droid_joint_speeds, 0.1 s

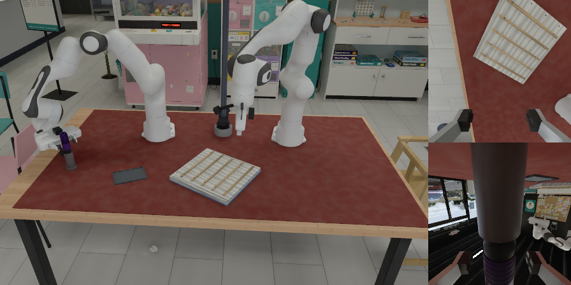R joints -86 40 17 114 54 92 -152, 391 -714 133, 64 77 -8, -77 64 0, 70. L joints 74 -7 -41 129 -3 55 -56, 490 83 306, 0 -5 -100, -100 0 0, 70. Camera 1731 66 973, -86 -6 -51, -7 100 0

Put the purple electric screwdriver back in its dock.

[-0.05, -0.35, 0.04, 0.14, 0.08, 0.14, 0.14, 0.12, 0.00, 0.00, 0.00, 0.00, 0.00, 0.00, 0.00, 0.12]
